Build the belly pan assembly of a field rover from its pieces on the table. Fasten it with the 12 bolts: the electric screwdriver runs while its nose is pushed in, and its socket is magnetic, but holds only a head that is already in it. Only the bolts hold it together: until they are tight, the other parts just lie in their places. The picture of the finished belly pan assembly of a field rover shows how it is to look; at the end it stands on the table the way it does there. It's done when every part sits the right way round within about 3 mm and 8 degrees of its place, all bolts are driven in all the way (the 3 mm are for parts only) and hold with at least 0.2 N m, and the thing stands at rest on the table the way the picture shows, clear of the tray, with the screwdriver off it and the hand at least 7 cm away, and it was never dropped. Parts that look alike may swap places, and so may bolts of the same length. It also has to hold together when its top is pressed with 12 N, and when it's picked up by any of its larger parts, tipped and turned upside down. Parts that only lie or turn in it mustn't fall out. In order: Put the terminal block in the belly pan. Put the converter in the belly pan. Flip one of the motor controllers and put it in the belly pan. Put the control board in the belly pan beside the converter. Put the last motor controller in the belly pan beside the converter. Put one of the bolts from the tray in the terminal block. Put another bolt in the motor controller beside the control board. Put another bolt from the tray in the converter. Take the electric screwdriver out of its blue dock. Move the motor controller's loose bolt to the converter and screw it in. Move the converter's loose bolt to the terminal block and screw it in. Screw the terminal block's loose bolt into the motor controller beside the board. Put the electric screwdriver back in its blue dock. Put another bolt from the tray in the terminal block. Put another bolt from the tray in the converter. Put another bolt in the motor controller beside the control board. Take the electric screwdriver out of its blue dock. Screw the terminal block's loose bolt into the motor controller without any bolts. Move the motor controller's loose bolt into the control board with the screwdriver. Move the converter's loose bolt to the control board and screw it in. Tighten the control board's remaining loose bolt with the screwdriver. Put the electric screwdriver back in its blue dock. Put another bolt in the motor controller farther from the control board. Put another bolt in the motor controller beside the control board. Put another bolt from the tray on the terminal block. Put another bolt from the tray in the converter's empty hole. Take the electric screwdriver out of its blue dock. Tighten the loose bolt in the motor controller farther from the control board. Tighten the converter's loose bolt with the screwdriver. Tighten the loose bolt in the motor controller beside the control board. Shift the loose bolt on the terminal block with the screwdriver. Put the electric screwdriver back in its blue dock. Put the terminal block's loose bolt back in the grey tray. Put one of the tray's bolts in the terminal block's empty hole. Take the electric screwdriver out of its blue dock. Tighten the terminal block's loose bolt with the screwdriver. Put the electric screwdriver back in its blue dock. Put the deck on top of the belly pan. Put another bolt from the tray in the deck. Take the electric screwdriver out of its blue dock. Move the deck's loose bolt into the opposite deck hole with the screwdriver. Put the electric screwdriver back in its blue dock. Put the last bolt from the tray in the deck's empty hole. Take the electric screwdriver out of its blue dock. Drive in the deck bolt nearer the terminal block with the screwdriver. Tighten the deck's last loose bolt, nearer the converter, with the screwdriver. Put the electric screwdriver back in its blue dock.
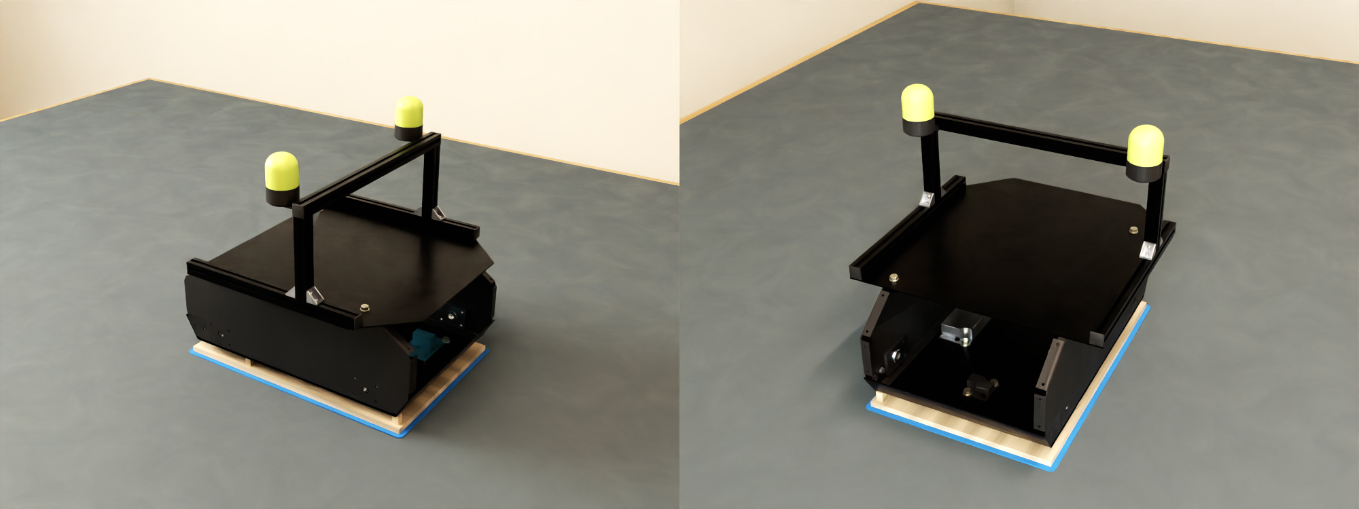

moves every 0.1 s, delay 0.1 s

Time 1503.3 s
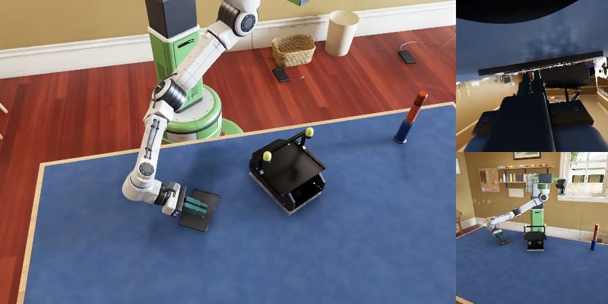C548 R485757412588546491510500600010e453707497

R499503495
R499503498
R500504500
R500504500
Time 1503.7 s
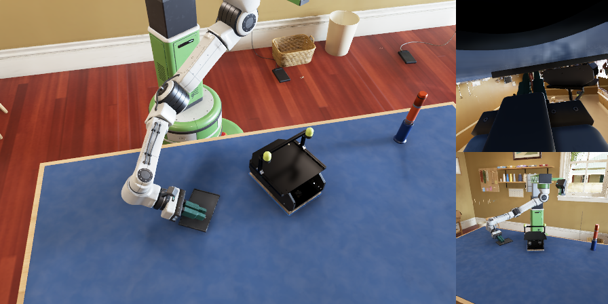C548 R485758410588547491510500600010e455706495

R500503500
R499502500
hold
hold
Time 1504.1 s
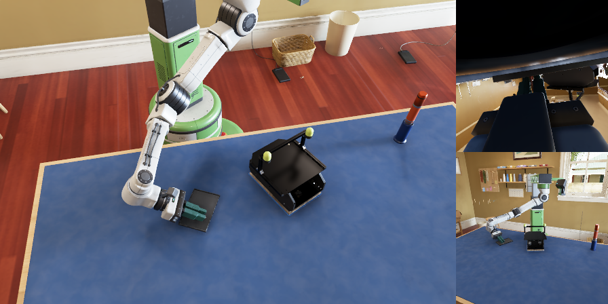C548 R485759410588546491510500599010e456706494

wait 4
R501502501
hold
hold
R500502501
hold
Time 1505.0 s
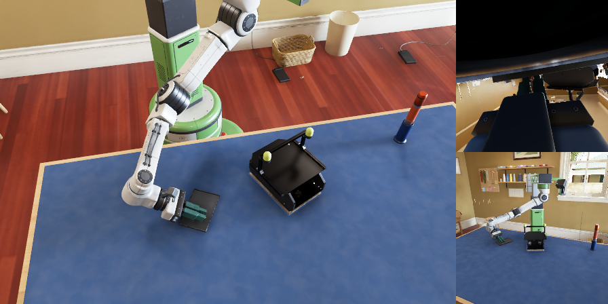C548 R485759410588546491510500599010e456707494

hold
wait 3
R500502501500500501490
hold
hold
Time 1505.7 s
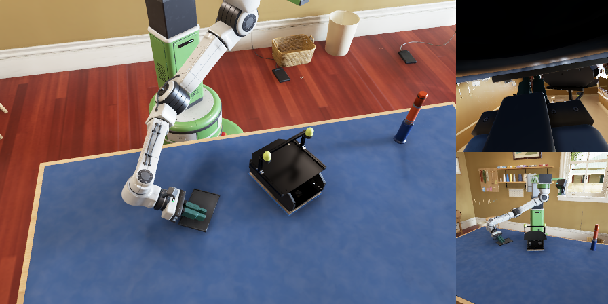C548 R485759410588546491510500599010e456707495

hold
hold
hold
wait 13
R501496501
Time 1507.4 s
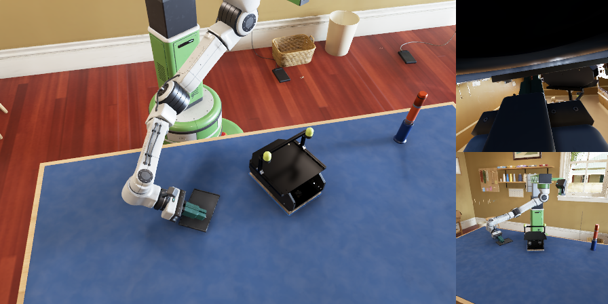C548 R485759410588546491510501599005e456707495

R503484501499500502500e489497509
R511474501496497505500
R523474504492492512500
R535478506488489516500
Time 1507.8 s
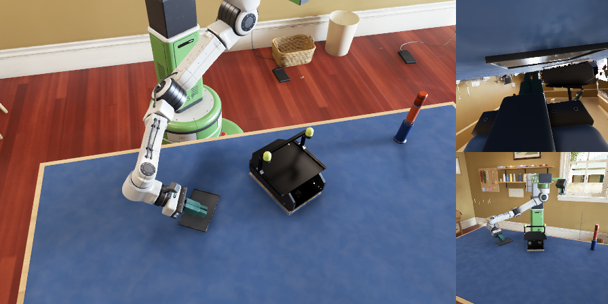C548 R487753411586550491508503600005e452706498

R539478507487487518500e487492507
R540478508487485518500
R540478509488483518500
R540479510490482518500
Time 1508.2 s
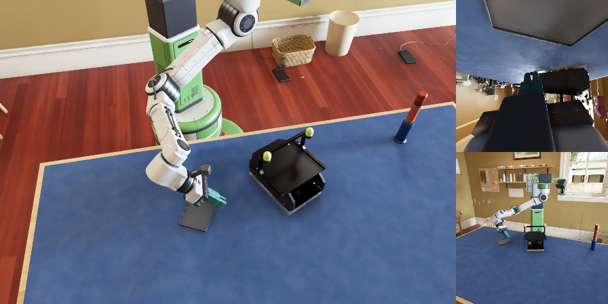C548 R505743414570571496483523596005e446701500

R540480509491482518500e506473478
R540480509492481518500
R540479508493480518500
R541478508494479517500
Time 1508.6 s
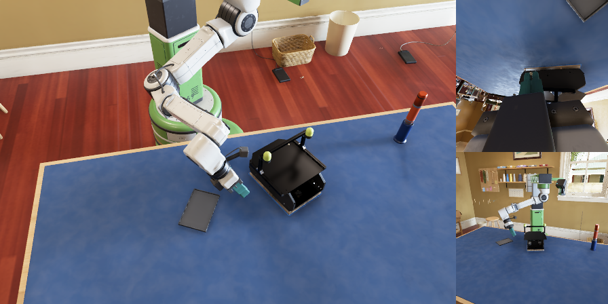C548 R519735418551586501455526585005e449692493

R541478508495478517500
R541479508497477517500e536464465
R541480508499477517500
R538488508500479515500
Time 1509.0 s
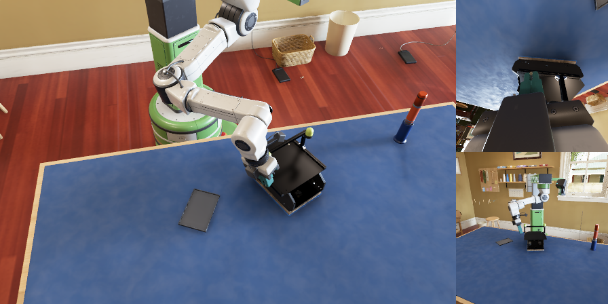C548 R537726421526596507424516563005e462678478

R531507507501483512500
R520523505501488508500
R509527503500494504500e513508496
R502521501
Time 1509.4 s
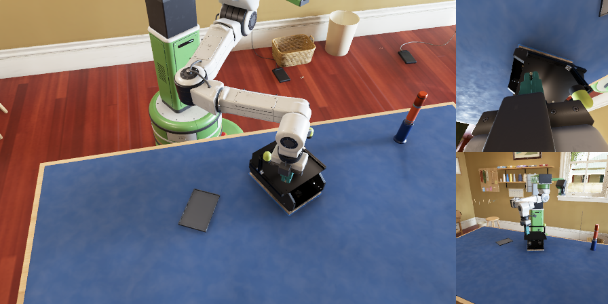C548 R550728424506599512409500542005e478673469

R500511500
hold
hold
hold
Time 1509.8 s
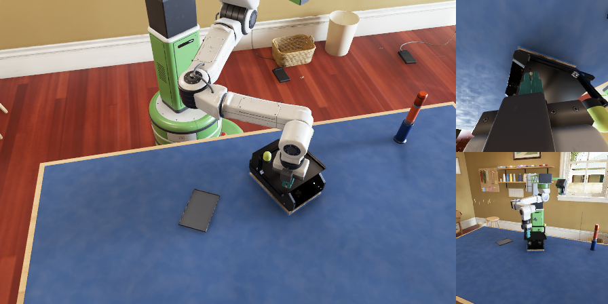C548 R551734424505599512408500540005e479675469

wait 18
R500501500
R500504499
R500505499
R500505499
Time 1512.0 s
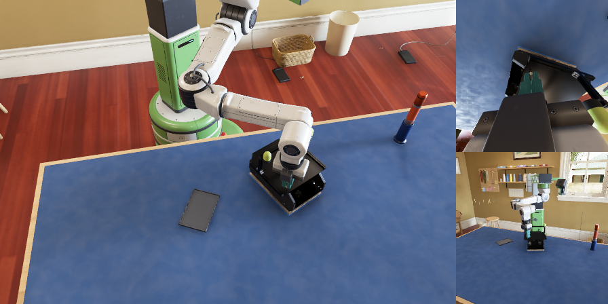C548 R551735424505599512408500540005e479676469

R500504499
hold
R499501500
hold
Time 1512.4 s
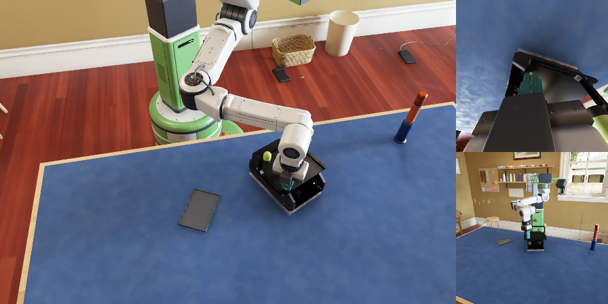C548 R551736424505599512408500540005e480677469

R500500500
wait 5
R500500499
hold
hold
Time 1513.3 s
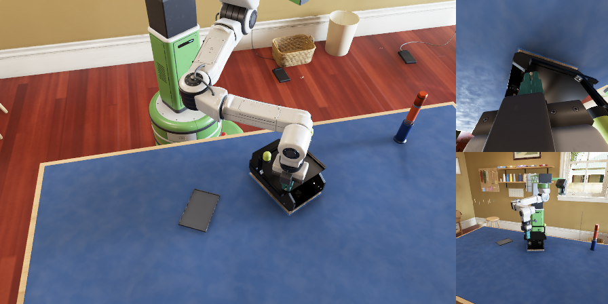C548 R551737423505599512408500540005e480677469

hold
hold
hold
hold
R501500501
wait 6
R500500500500500500514
R500500500500500500504
R500500501500500500507
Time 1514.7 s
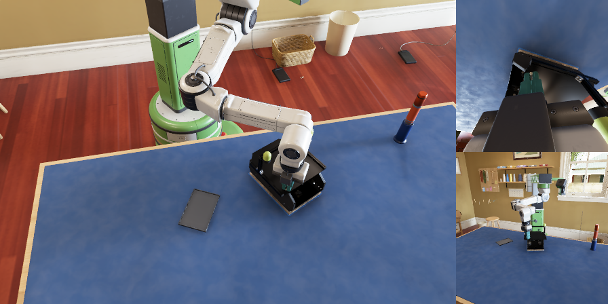C548 R551737424505599512408500540005e480677469

hold
hold
hold
hold
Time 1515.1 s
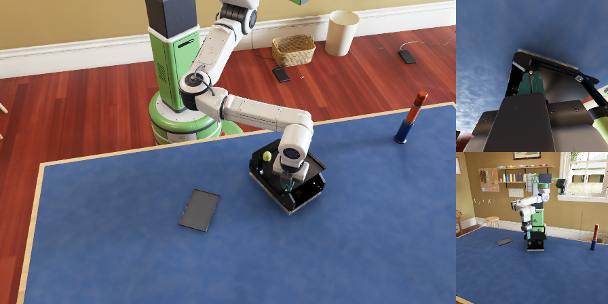C548 R551737424505599512408500540012e480677469

hold
R500499500
R500498500
R500497500
R500496500
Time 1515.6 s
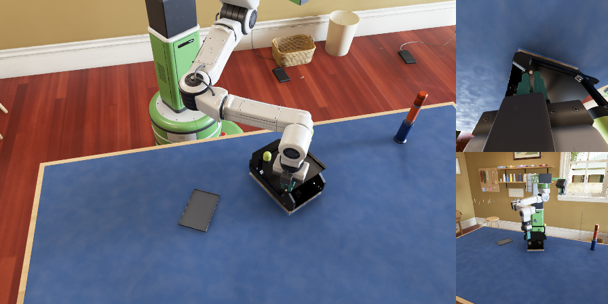C548 R551737424505599512409500540012e480677469

R500496500
hold
hold
hold
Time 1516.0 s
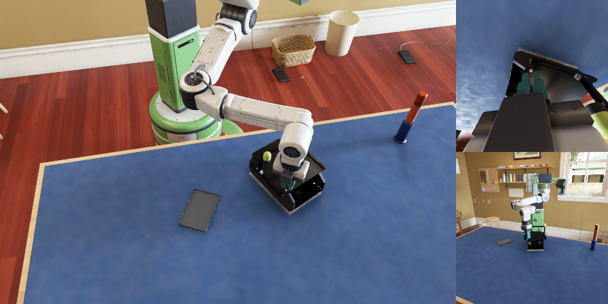C548 R551735424505599512408500540012e480676469

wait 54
R500494500
R499486500
R500481500
R500482500
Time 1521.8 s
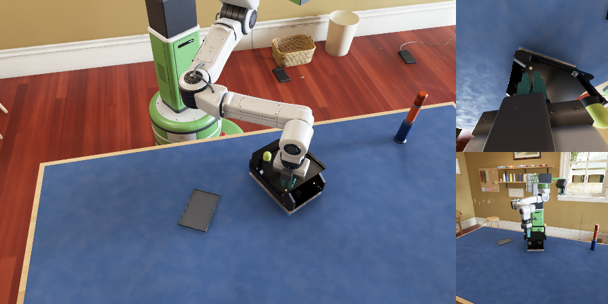C548 R551732424505599511408500540012e479675469

R501488500
R500495500
hold
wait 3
B501494500
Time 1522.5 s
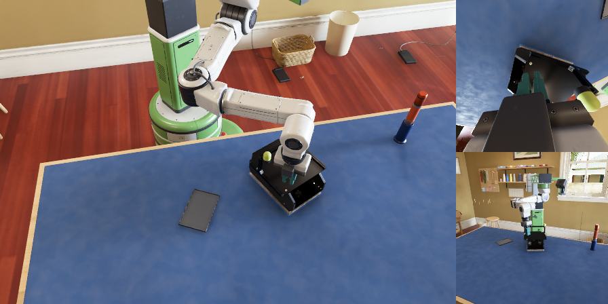C548 R551728424505599512408500540012e480673469

B505483500
R499500499 B507474500
B506475500
B504486500
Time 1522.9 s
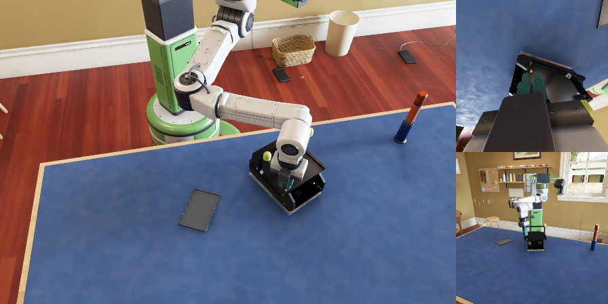C548 R546728416505599512409500540012e474673460

hold
hold
hold
hold
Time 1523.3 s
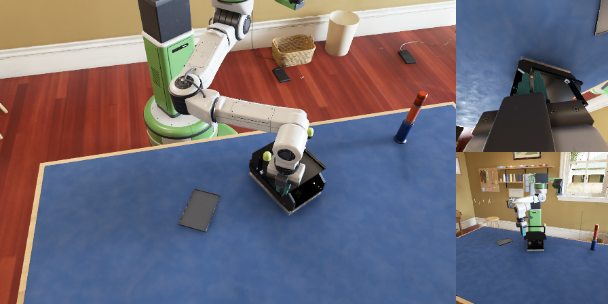C548 R545728415505599512408500540012e474673460

hold
hold
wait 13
R503499503500499500538
R514496510499494500500
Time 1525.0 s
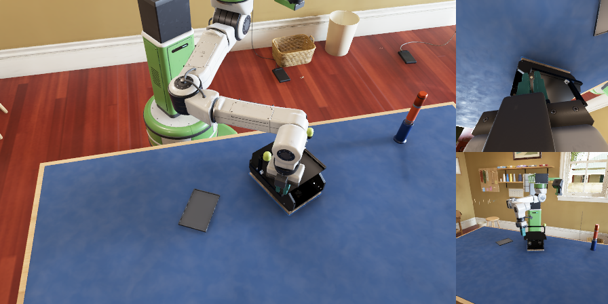C548 R545728414505599512408500540012e474673459

R526493518499490499500
R536491524499486499500
R541491527498484499500e521495493
R543490528498484499500
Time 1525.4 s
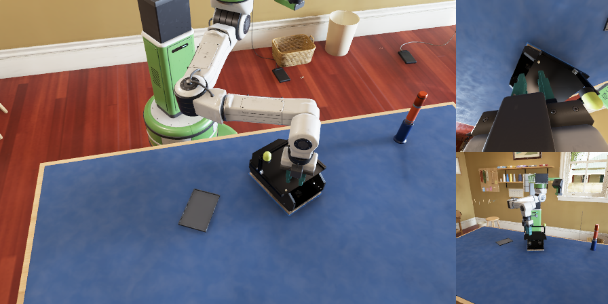C548 R557725423504599511403501525031e478672458

R542490528499484499500
R543489528499484499500e530493493
R544489528498483499500
R544489528498483498500
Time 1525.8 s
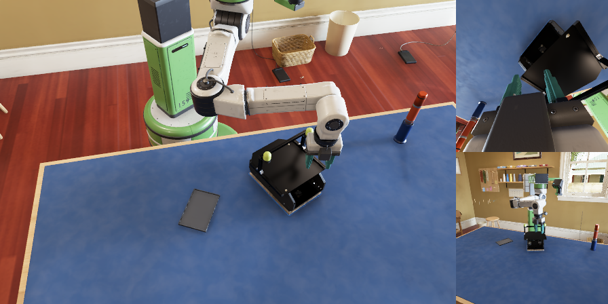C548 R578720436503600508400503497050e494669454

R543489528499484498500e535493497
R541490529499484499500
R541491529498484499500
R541491529499484499500
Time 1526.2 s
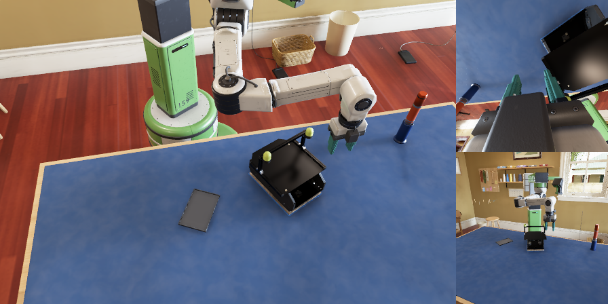C548 R596716449503600507404504473050e509666453

R542487529499484499500e541490503
R542488529499483500500
R543488529498483499500
R544488529498484499500
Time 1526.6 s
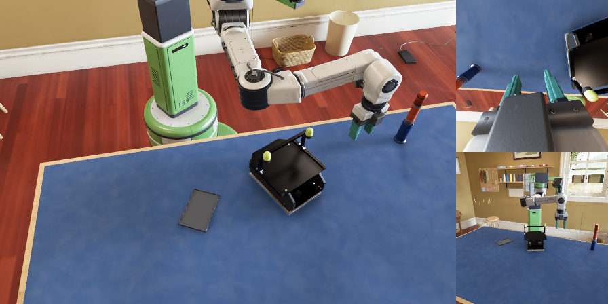C548 R612711459501600506412504453050e523663455

R543488529498484499500e545490514
R542488529499484500500
R542488529499484500500
R543487529499483499500e544489522
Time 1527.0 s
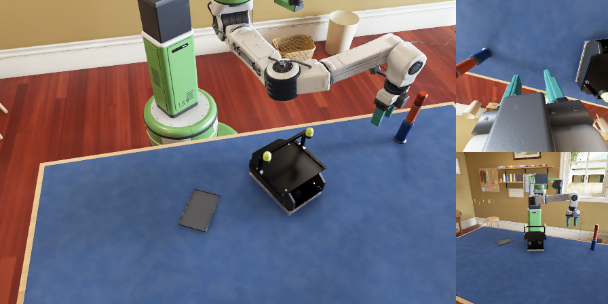C548 R633706474501600504428503431050e548659463

R543490528498483499500
R542490528498484499500
R542491529499484500500
R542490529499484500500e542491537
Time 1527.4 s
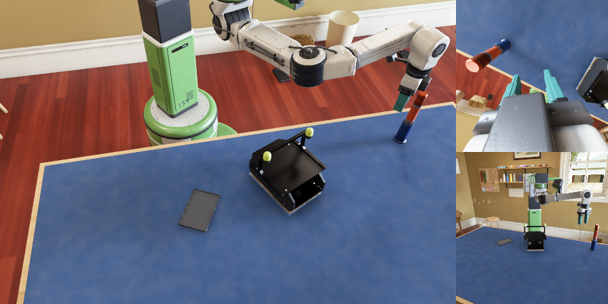C548 R649702484500600503444502417050e562656472

R542491529498484500500
R541491528498484500500
R537493526499485500500
R526502518499490499500
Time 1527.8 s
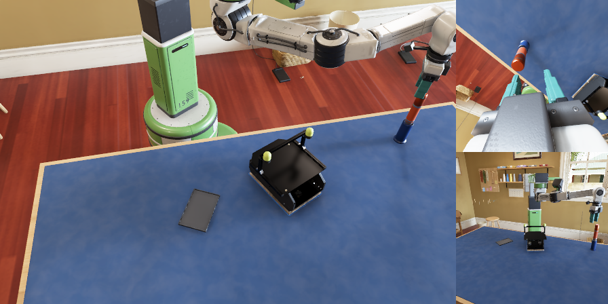C548 R666698497499600501466501406050e580653490

R515509510499494499500
R506508503
R502502501
hold
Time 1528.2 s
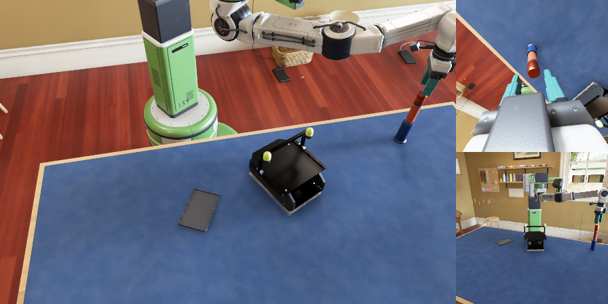C548 R672700501500600500473500404050e587654501

hold
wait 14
R500505500501500500500
R500515499502500500500
R500526498502500500500
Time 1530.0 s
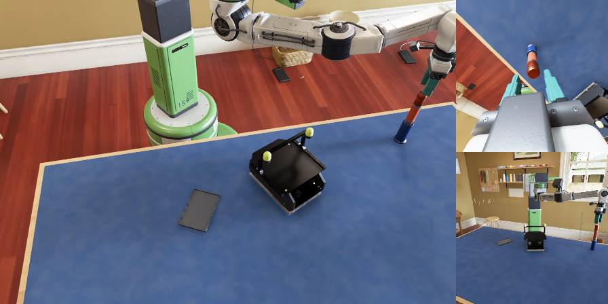C548 R672701501500600501473501404050e587654501

R500532499e498515495
R500534501
R500534501
R500531500
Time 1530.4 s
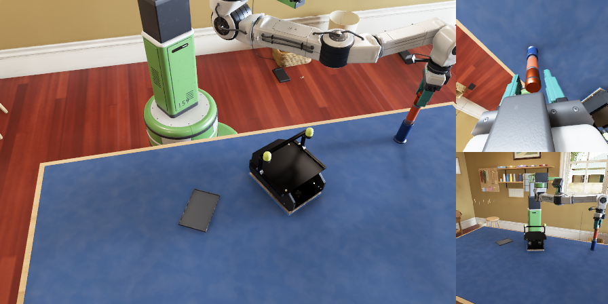C548 R672716501500600503473502404050e586663499

R500523500
R500514500
R500506500
hold
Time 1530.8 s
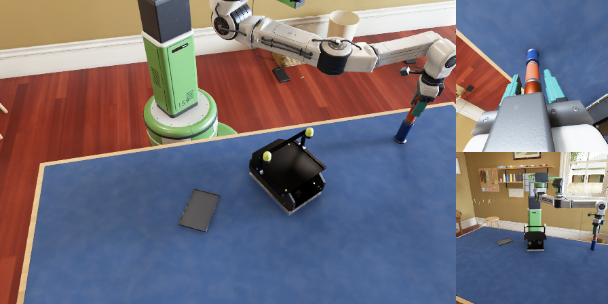C548 R672725500500600503473502404050e586667499

hold
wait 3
R499500500
R499502499
hold
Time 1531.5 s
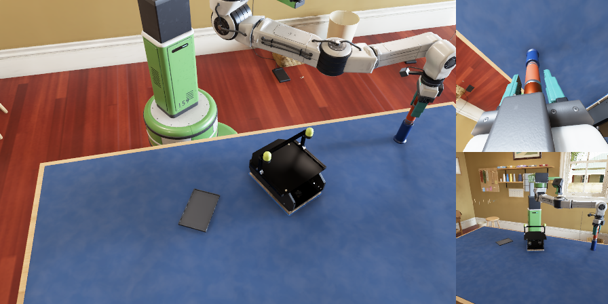C548 R672725500500600503473502404050e586667499

R500502500
R500502501
R500500500
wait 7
R500500500500500500460
R500500500500500500460
R499500500500500500460
